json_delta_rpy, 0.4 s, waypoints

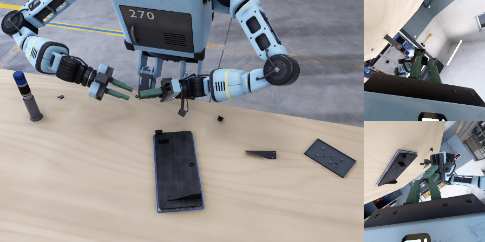R 361 -34 166, -8 92 -38, -92 9 39, 23. L 352 18 161, 56 -82 13, 39 40 83, 18. Base. Camera 1184 347 959, -67 -15 -72, -23 97 1

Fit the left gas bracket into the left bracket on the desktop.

{"right": {"position": {"x": -0.9, "y": 15.0, "z": -9.0}, "rotation": {"roll": 1.4, "pitch": 0.8, "yaw": 0.6}, "grip": 0.16}, "left": {"position": {"x": 0.1, "y": 0.0, "z": -0.2}, "grip": 0.14}}
